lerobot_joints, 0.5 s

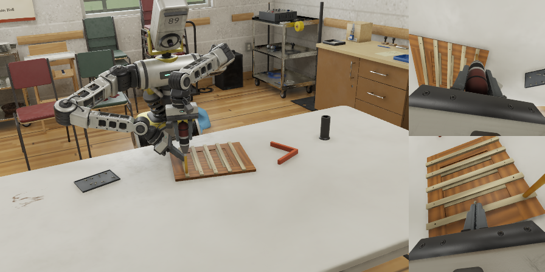R joints 71 59 -96 126 -111 32 -1, 377 -73 32, 25 67 -70, 94 -34 0, 2. L joints 111 -12 -113 53 -57 82 44, 484 -97 167, 1 0 -100, -26 -97 0, 36. Torso joints 311. Base. Camera 1744 -518 734, -85 34 -39, 39 92 -5
{"right_j1.pos": 70.6, "right_j2.pos": 59.2, "right_j3.pos": -96.0, "right_j4.pos": 125.5, "right_j5.pos": -110.7, "right_j6.pos": 32.1, "right_j7.pos": -1.4, "right_grip.pos": 2, "left_j1.pos": 111.3, "left_j2.pos": -12.5, "left_j3.pos": -112.7, "left_j4.pos": 52.9, "left_j5.pos": -56.8, "left_j6.pos": 82.3, "left_j7.pos": 44.0, "left_grip.pos": 33, "t1.pos": 311.5, "forward.pos": 0.0, "left.pos": 0.0, "turn_left.pos": 0.0}

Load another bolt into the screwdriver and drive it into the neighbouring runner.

{"right_j1.pos": 71.6, "right_j2.pos": 58.9, "right_j3.pos": -95.9, "right_j4.pos": 125.5, "right_j5.pos": -108.9, "right_j6.pos": 33.4, "right_j7.pos": -2.3, "right_grip.pos": 0, "left_j1.pos": 115.0, "left_j2.pos": -8.4, "left_j3.pos": -109.9, "left_j4.pos": 56.5, "left_j5.pos": -55.2, "left_j6.pos": 84.0, "left_j7.pos": 44.1, "left_grip.pos": 0, "t1.pos": 311.5, "forward.pos": -0.1, "left.pos": 0.0, "turn_left.pos": 0.0}
